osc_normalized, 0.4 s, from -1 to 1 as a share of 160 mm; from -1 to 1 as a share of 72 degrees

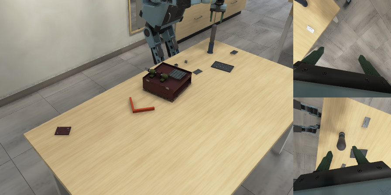R 472 -7 1034, 0 -1 -100, 87 49 -1, 63. L 450 389 1142, 0 0 -100, -50 87 0, 110. Base. Camera 1443 -1679 1768, -56 55 -62, 70 72 0

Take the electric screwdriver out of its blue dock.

[-0.027, 0.023, -0.384, 0.000, 0.000, 0.000, -0.09, 0.000, 0.000, 0.000, 0.000, 0.000, 0.000, -1.00, 0.000, 0.000, 0.000]
